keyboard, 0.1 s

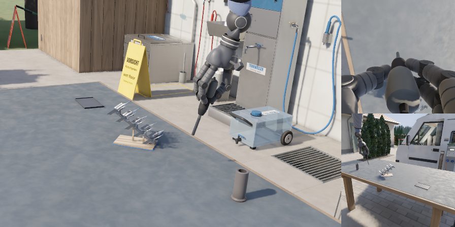R 155 398 1363, -26 97 3, -82 -20 -54, 19, tips 0 -22 176, 15 21 178, -15 19 178. Base. Camera 657, 3 32 95, 100 -8 0

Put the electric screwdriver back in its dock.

> d10 r4 s18 l1 x15
